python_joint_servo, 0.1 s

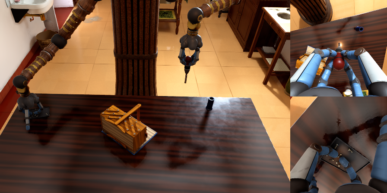R joints 84 41 -75 70 40 -84 -115, 532 -692 763, 0 0 -100, -12 99 0, 12, tips 0 -16 162, 146 0 157, 0 16 162, -145 0 159. L joints 75 101 -94 135 95 -80 1, 486 327 1179, 0 0 -100, -53 85 0, 28, tips 0 23 177, 22 0 177, 0 -24 178, -24 0 178. Torso joints 471. Base. Camera 1720 48 1982, -75 2 -66, 1 100 2
right.servo_j([1.467, 0.718, -1.301, 1.218, 0.695, -1.473, -2.014])
right.gripper.move(0.012)
right.move_thumb(0.000, -0.016, 0.162)
right.move_index(0.146, 0.000, 0.157)
right.move_middle(0.000, 0.016, 0.162)
right.move_ring(-0.145, 0.000, 0.159)
left.servo_j([1.307, 1.765, -1.632, 2.348, 1.663, -1.388, 0.010])
left.gripper.move(0.028)
left.move_thumb(0.000, 0.023, 0.177)
left.move_index(0.022, 0.000, 0.177)
left.move_middle(0.000, -0.024, 0.178)
left.move_ring(-0.024, 0.000, 0.178)
torso.move(0.471)
base.move(0.000, 0.000, 0.000)

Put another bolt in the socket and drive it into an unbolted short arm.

right.servo_j([1.457, 0.719, -1.298, 1.206, 0.697, -1.467, -2.014])
right.gripper.move(0.013)
right.move_thumb(0.000, -0.017, 0.163)
right.move_ring(-0.146, 0.000, 0.158)
left.servo_j([1.306, 1.766, -1.630, 2.347, 1.665, -1.389, 0.010])
left.gripper.move(0.013)
left.move_thumb(-0.002, -0.005, 0.159)
left.move_index(-0.013, 0.000, 0.153)
left.move_middle(-0.001, 0.018, 0.147)
left.move_ring(0.016, 0.000, 0.149)
